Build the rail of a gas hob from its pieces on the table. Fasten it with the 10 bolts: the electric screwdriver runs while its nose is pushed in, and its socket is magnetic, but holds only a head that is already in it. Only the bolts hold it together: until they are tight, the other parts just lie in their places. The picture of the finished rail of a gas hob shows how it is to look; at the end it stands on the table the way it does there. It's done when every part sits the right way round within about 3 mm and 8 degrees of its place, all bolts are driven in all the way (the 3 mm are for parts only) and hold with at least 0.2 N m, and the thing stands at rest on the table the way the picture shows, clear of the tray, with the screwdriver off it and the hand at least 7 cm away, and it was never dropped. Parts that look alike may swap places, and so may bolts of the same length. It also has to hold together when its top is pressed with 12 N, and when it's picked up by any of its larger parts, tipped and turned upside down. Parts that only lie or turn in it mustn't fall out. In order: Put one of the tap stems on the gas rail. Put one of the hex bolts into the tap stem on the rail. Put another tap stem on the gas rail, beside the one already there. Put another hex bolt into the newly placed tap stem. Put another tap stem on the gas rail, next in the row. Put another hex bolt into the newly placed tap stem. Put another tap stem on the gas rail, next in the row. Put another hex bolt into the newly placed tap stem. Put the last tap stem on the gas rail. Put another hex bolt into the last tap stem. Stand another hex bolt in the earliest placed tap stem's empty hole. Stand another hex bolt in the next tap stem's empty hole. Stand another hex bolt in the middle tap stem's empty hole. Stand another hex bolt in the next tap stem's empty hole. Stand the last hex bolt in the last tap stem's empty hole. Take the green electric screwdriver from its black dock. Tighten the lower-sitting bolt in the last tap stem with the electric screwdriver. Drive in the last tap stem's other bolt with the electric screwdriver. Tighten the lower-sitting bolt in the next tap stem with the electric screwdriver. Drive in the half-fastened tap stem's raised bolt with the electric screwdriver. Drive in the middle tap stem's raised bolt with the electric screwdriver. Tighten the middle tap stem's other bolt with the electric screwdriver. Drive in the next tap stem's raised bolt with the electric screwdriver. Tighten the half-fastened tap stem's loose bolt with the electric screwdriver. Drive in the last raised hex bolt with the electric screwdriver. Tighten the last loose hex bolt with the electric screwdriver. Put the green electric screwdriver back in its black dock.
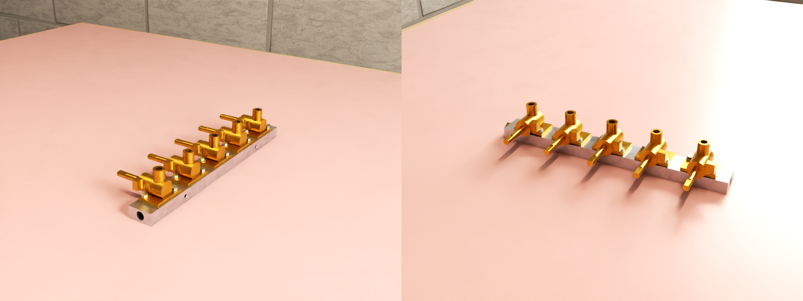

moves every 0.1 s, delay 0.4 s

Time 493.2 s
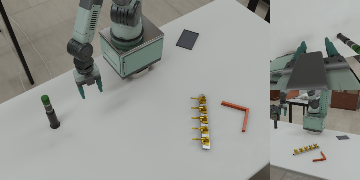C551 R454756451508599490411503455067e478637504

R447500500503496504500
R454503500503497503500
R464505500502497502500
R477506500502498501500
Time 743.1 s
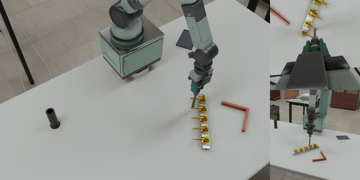C551 R572776471500600500418500443032e537650502

R501476500
R500481500
R500490500
hold
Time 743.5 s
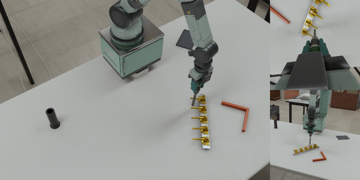C551 R572773472500600500418500443032e536648504

hold
hold
hold
hold
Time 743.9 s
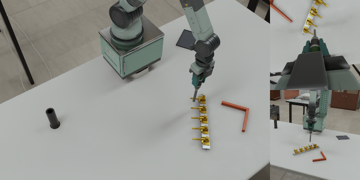C551 R572766472500600500418500443032e532645507

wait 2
R504498500
R514496499
R522496498
R525498497
R525500497
R524500497
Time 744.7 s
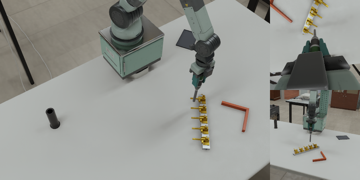C551 R573766472500600500418500443032e533645507

R520500498
R510500500
hold
hold
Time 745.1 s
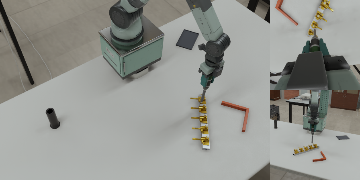C551 R583765471500600500418500443032e538648506

hold
hold
hold
hold
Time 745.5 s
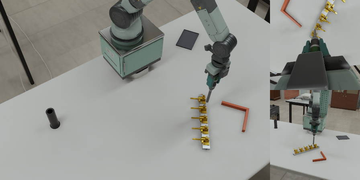C551 R588765471500600500418500443032e541650506

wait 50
R499503500
R497509502
R496513503
R498513502
R500510501
R500508500
R500507500
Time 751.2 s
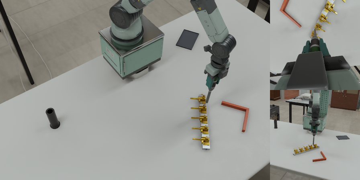C551 R587767471500600500418500443032e541651505

R500506500
R500504500
R500503500
R500503500
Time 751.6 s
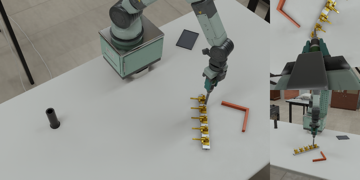C551 R587772471500600500418500443032e543653504

R500503500
R499505500
R499506501
R499506501
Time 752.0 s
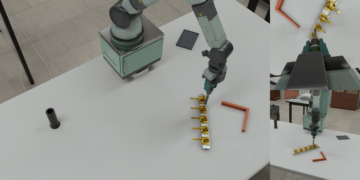C551 R587775471500600500418500443032e544654503

hold
hold
hold
R499502500
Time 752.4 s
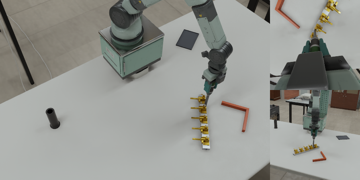C551 R587776471501600500418501443032e544654503

hold
hold
hold
hold
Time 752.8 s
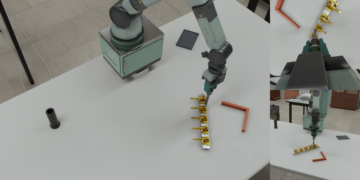C551 R587776472501600500418501443032e545655503

hold
hold
hold
hold
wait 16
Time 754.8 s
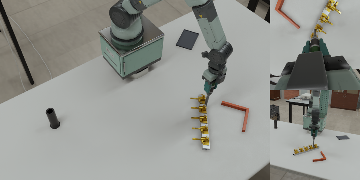C551 R587776471501600500418501443032e545655503

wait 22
R499503500
R499504500
R499504500
R499504500
R499504500
R499505500
hold
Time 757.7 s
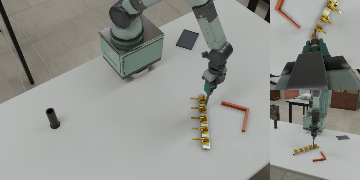C551 R587776471501600500418501443032e545655502

hold
hold
R499505501
hold
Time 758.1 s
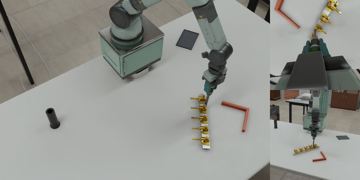C551 R587777471501600500418501443032e545655502

hold
hold
hold
R499505500
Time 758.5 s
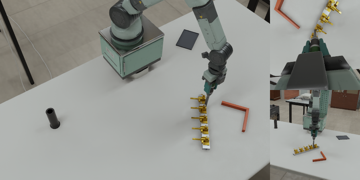C551 R587777471501600500418501443032e545655502

hold
hold
hold
hold
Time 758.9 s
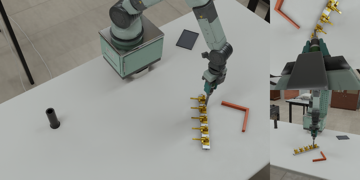C551 R587777471501600500418501443032e545655502

R499505500
hold
hold
hold
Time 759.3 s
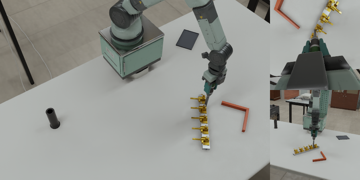C551 R587777471500600500418501443032e545656502

hold
R499505501
hold
hold
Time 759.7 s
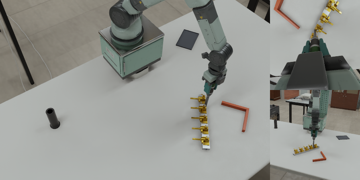C551 R587778471500600501418501443032e545656502

hold
hold
hold
R499505500
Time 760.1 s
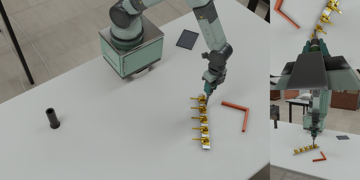C551 R587778471500600500418500443032e546656502

hold
hold
hold
hold
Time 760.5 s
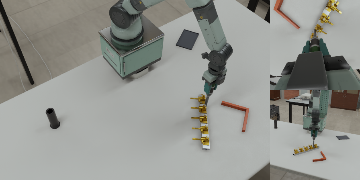C551 R587778471500600500418500443032e546656502

hold
R498505500
hold
hold
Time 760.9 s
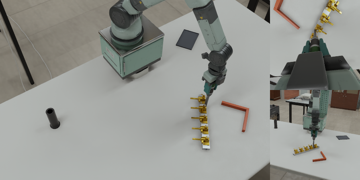C551 R587778471500600500418501443032e546656502

hold
hold
hold
hold
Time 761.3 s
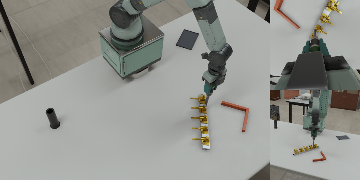C551 R587778471501600500418501443032e545656502

hold
hold
hold
hold
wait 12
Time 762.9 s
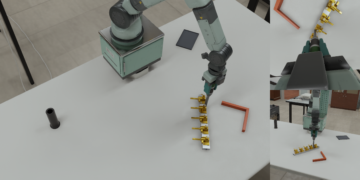C551 R587778471501600500418501443032e545656502

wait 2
R499500500
R500485500
R500471500
R501465500
R500468498
R499480494
R497492489
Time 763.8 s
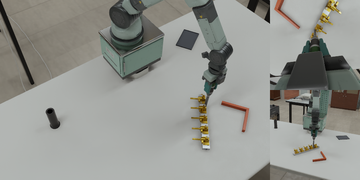C551 R587775471500600500418500443032e544655503

R497498487
R497500488
hold
R499500498
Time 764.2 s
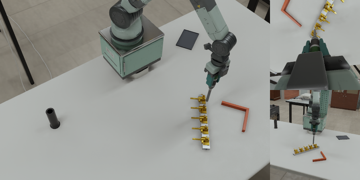C551 R587763470500600500418500443032e539649506

hold
hold
hold
hold
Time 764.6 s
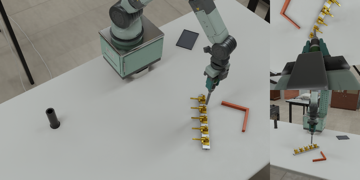C551 R586763466500600500418500443032e539650504

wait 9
R500500500
R499503503
R497506506
R497507505
R498506502
R499504501
R500503500
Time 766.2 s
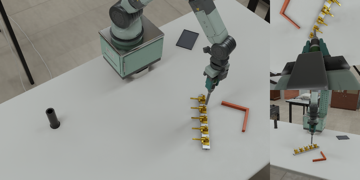C551 R586764467500600500418500443032e539650504

R500503500
R500503500
R499504500
R499505500
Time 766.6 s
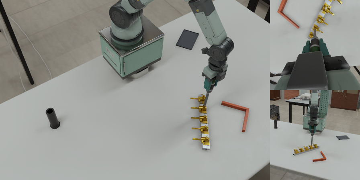C551 R585767468500600500418500443032e540651504

R499505500
hold
hold
hold
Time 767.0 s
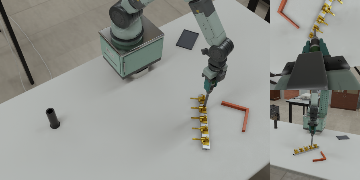C551 R585768468500600500418501443032e540651503

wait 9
R500501501
R500496500
R500491500
R501489499
R500490499
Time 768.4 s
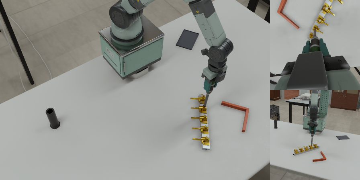C551 R585768468501600500418501443032e540651503

R497494496
R495496493
R494501492
R495506493
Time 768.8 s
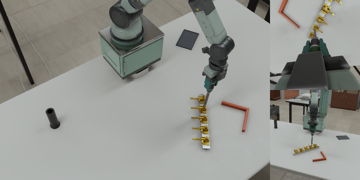C551 R585765468500600500418500443032e539650504

R496509495
R499510498
R500510500
R500512501
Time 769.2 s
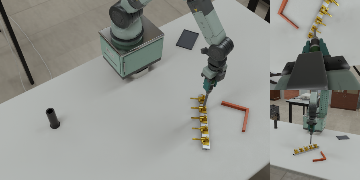C551 R583765465500600500418500443032e538650503

R500510500
R500508500
R501506500
R500506500
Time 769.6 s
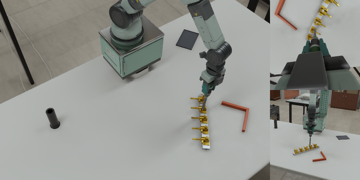C551 R582770464500600500418500443032e539652501

R500503500
hold
hold
hold
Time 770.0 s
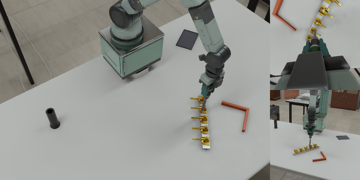C551 R582773464500600500418500443032e541654500

hold
hold
hold
R500501500
R500504500
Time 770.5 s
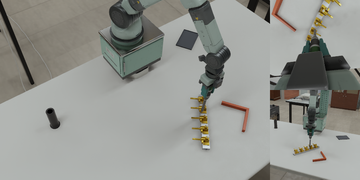C551 R582774464500600500418500443032e541654499

R500505500
R500505501
R499505501
R499506501
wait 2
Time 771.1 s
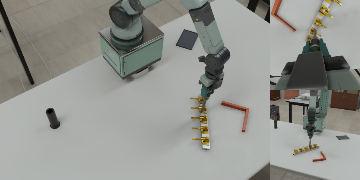C551 R582776464500600500418500443032e542655499

R499504501
hold
R499505501
hold
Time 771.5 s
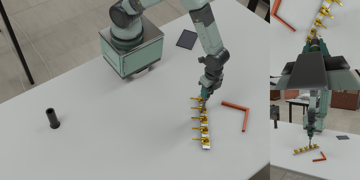C551 R582777464500600500418500443032e542655499

hold
hold
R500505501
hold
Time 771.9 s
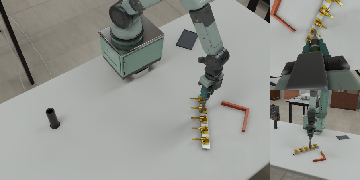C551 R582777464500600500418500443032e543656498

hold
hold
R499505501
hold
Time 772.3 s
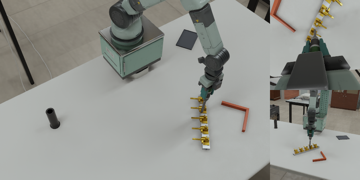C551 R582777464500600500418500443032e543656498

hold
hold
hold
hold
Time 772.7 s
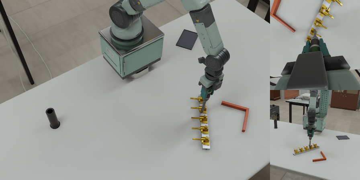C551 R582777464500600500418500443032e543656498

R499505501
hold
hold
hold
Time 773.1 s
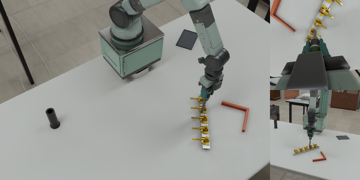C551 R582777464500600500418500443032e543656498

hold
hold
R499505501
hold
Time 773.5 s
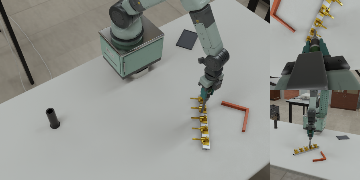C551 R582778464500600500418500443032e543656498

hold
hold
hold
R500505501
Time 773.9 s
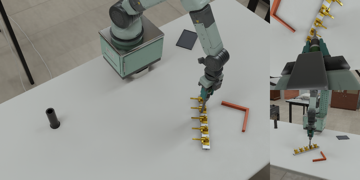C551 R582778464500600500418500443032e543656498

hold
hold
hold
hold
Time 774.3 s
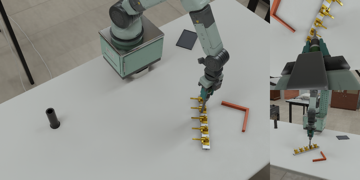C551 R582778464500600500418500443032e543656498

hold
R499505501
hold
hold
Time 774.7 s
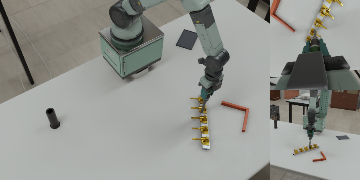C551 R582778464500600500418500442032e543656498

hold
hold
hold
hold
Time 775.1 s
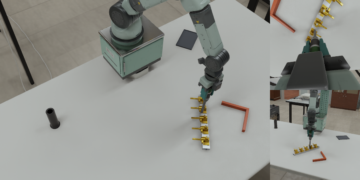C551 R582778464500600500418500443032e543656498

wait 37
R499500501
R500485500
R500471500
R500468500
R501475498
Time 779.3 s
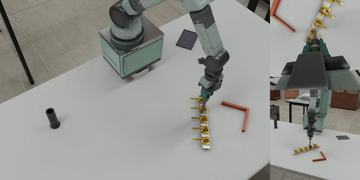C551 R582778464500600500418500443032e543656498

R505485492
R509493486
R511498483
R510501485
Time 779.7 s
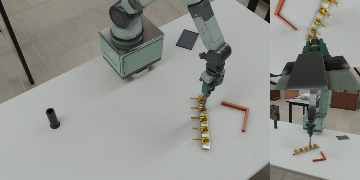C551 R582769464500600500418500443032e539652501

R505501491
R502500497
hold
R500499500
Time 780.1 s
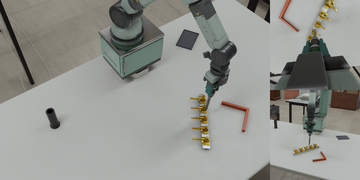C551 R586765459500600500418500443032e540653500

hold
hold
hold
hold
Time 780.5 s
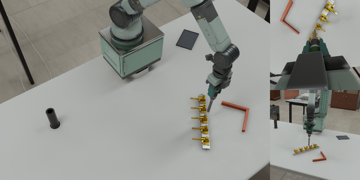C551 R587765457500600500418500443032e541654498

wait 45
R500500500
R499505502
R497512503
R497514503
R499512501
R500510500
R500508500
R500506500
